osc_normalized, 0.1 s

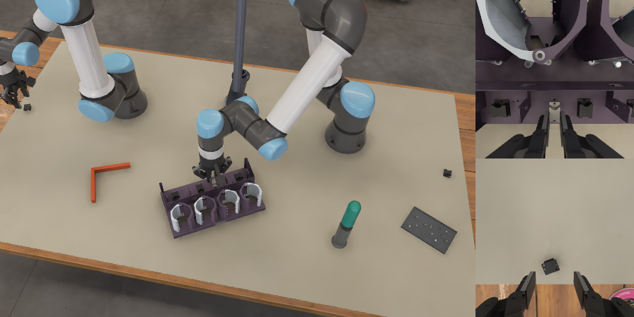R 163 -791 827, 1 1 -100, 100 0 1, 56. L 360 -9 818, -1 -1 -100, 52 -86 1, 14. Camera 1122 219 2011, -58 -11 -81, -19 98 0

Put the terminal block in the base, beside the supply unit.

[0.000, 0.000, 0.000, 0.000, 0.000, 0.000, -0.31, 0.001, 0.000, -0.010, 0.000, 0.000, 0.000, 0.82]
